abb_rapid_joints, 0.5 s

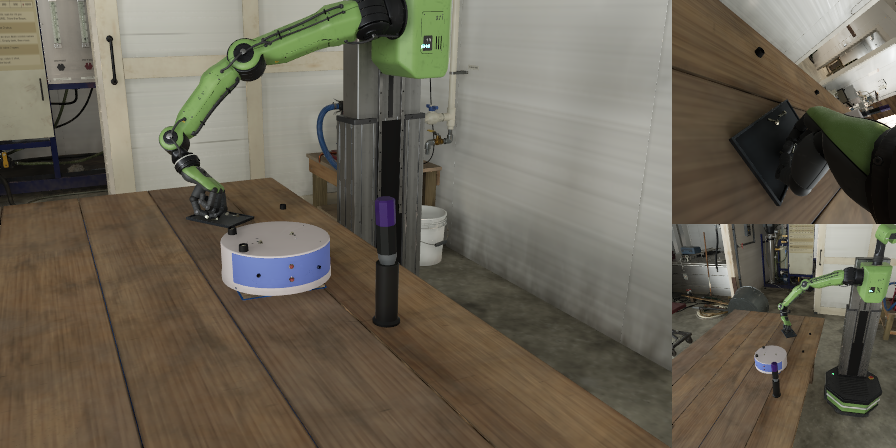R joints -59 61 41 64 17, 39 -635 0, 19 -22 -96, 74 67 0, 0, tips 18 40 105, 19 55 106, 7 45 63, -10 43 56. Torso joints 714. Base. Camera 1604 -1157 508, -82 48 -31, 50 87 -1
MoveAbsJ [-59.1,61.4,41.1,64.1,17.3], vmax, fine, tool0;
g_MoveTo 0.0;
Set_thumb [17.8,39.8,104.8];
Set_index [19.2,54.9,106.3];
Set_middle [6.6,44.8,63.5];
Set_ring [-10.2,43.0,56.1];
Set_torso [713.7];
Set_base [0.0,0.0,0.0];

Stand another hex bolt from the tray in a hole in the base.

MoveAbsJ [-61.1,63.3,41.2,67.1,16.3], vmax, fine, tool0;
g_MoveTo 0.3;
Set_thumb [17.8,40.3,105.4];
Set_index [19.2,54.9,107.3];
Set_middle [6.6,43.8,66.5];
Set_ring [-10.2,42.0,59.1];
